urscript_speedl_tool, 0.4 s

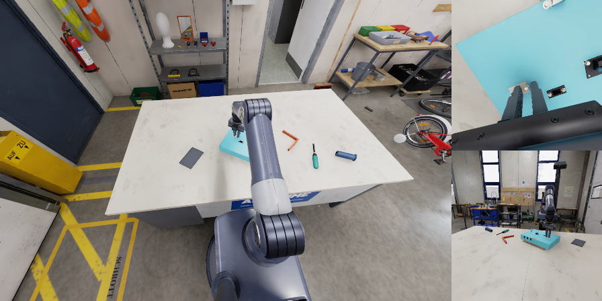R 73 760 680, 0 100 -1, 85 0 -52, 17. Base. Head -6 54. Camera 843, 0 81 59, 100 0 0

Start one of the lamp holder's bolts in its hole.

speedl(in_tool([0.000, 0.002, -0.012, 0.00, 0.00, 0.00]), a=5)
rq_move(216)
set_base([0.000, 0.000, 0.000])
set_head([0.00, 0.00])
